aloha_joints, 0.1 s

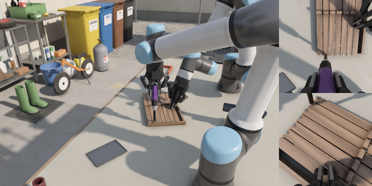R joints 35 12 142 178 80 -23, 323 -18 813, 22 38 -90, 87 -50 0, 9. L joints 23 -8 120 112 90 140, 376 137 955, -1 0 -100, -89 -45 1, 29. Camera 72 1046 1454, 34 -82 -47, -93 -38 -2
[0.408, -0.139, 2.096, 1.951, 1.571, 2.442, 0.33, 0.614, 0.202, 2.485, 3.111, 1.389, -0.395, 0.10]

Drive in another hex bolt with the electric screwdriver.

[0.409, -0.136, 2.113, 1.976, 1.572, 2.442, 0.21, 0.616, 0.230, 2.486, 3.132, 1.390, -0.393, 0.11]
